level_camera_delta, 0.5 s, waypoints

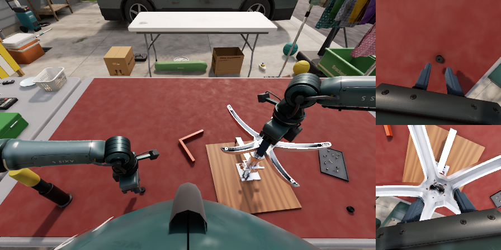R 251 419 299, -1 100 0, 78 1 62, 63. L -178 559 235, 1 100 0, 25 0 -97, 32. Base. Head 0 47. Camera 618, 0 73 68, 100 0 0

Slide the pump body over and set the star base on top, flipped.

R498511501500500500491 L500500500500499500500 B500500500
